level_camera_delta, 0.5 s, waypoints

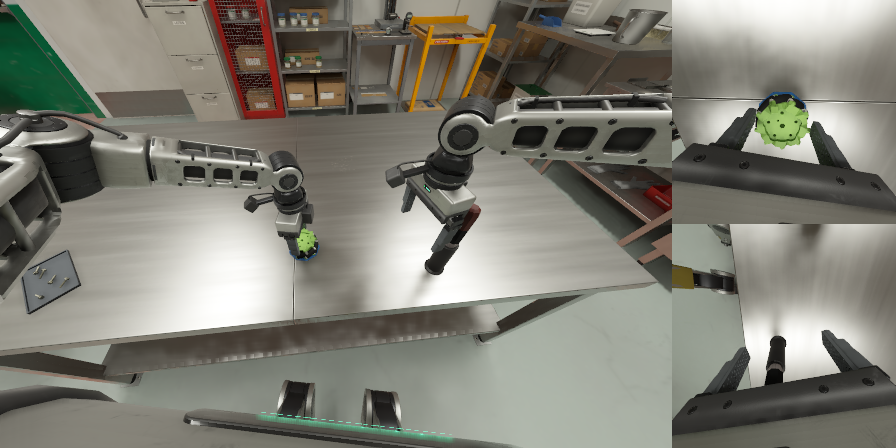R 175 355 294, 0 100 0, -35 0 94, 100. L -97 470 347, 1 100 0, 11 0 99, 75. Base. Head 5 50. Camera 516, 0 77 64, 100 0 0

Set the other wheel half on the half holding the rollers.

R500500500500501500500 L500502500500500500498 B500500500
